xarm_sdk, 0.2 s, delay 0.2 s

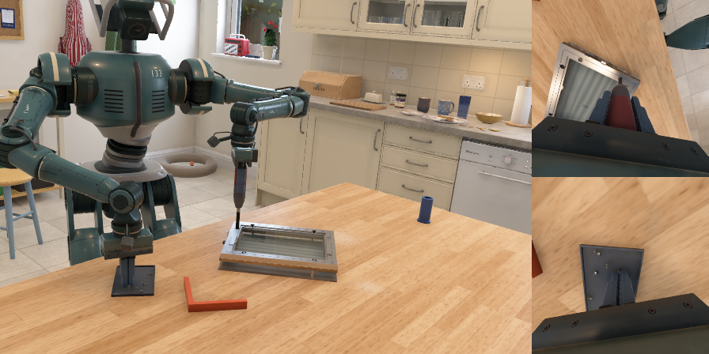R 513 -122 15, 0 0 -100, -1 -100 0, 2. L 366 233 176, 0 0 -100, -94 34 0, 35. Base. Camera 1623 -395 614, -84 47 -28, 47 88 7
right.set_servo_cartesian([512.5, -121.9, 15.1, -179.9, -0.2, -0.4])
right.set_gripper_position(14)
left.set_servo_cartesian([365.8, 233.4, 175.8, -179.9, 0.0, -109.6])
left.set_gripper_position(271)
base.move(0.0, 0.0, 0.0)

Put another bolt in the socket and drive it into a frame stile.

right.set_servo_cartesian([512.5, -122.0, 15.0, -179.9, -0.2, -0.4])
right.set_gripper_position(0)
left.set_servo_cartesian([367.3, 232.7, 175.4, -179.9, -0.3, -109.7])
left.set_gripper_position(6)
